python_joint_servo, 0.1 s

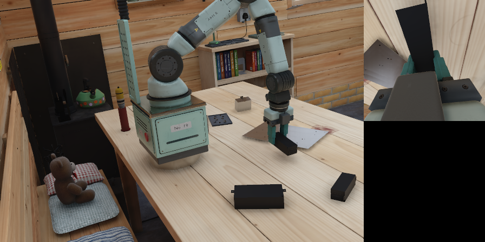R joints 14 50 -18 122 60 24 5, 338 -193 62, 1 13 -99, -100 1 -1, 39. Camera -417 -1296 622, 32 89 -33, 92 -37 -11
arm.servo_j([0.250, 0.871, -0.314, 2.135, 1.047, 0.419, 0.094])
arm.gripper.move(0.039)

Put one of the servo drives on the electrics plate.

arm.servo_j([0.319, 0.833, -0.346, 2.064, 0.892, 0.753, 0.119])
arm.gripper.move(0.001)
